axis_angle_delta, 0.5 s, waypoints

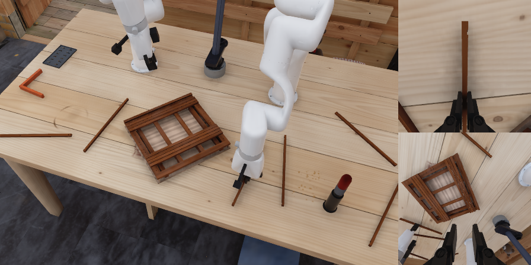R 356 -128 314, -10 16 -98, -90 -44 2, 26. L 533 281 39, 0 0 -100, -13 -99 0, 7. Camera 1209 348 1122, -59 -21 -78, -32 95 -1

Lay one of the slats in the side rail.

right position: 2.5 2.9 -2.4; rotation: 0.03 0.28 -0.96 29.6
left position: -1.3 -5.5 6.6; rotation: -0.79 -0.35 0.51 16.1; gripper: 0.0
